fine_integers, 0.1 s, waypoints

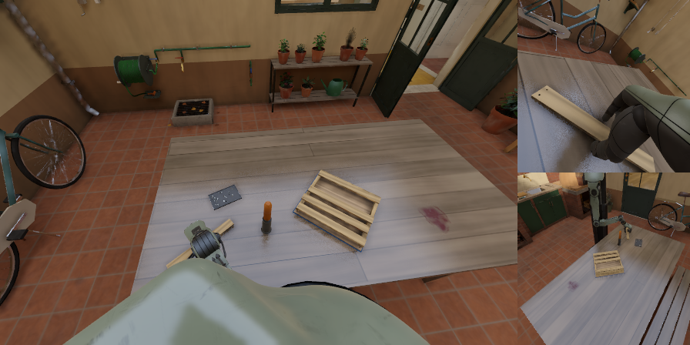R 83 447 23, 3 1 -100, 2 100 1, 29, tips 19 23 149, 19 90 150, 8 52 90, -13 49 79. Base. Head 50 50. Camera 80 59 845, 41 49 -77, 76 -64 0
8346,44716,2291,348,31074,109,2870,1908,2311,14870,1913,8966,14980,819,5217,8965,-1344,4853,7945,0,0,0,8706,8722

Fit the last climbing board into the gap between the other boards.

8359,44726,1702,348,31075,134,2806,1920,2288,14871,1891,8926,14977,814,5217,8975,-1342,4835,7866,0,0,-1,8679,8725
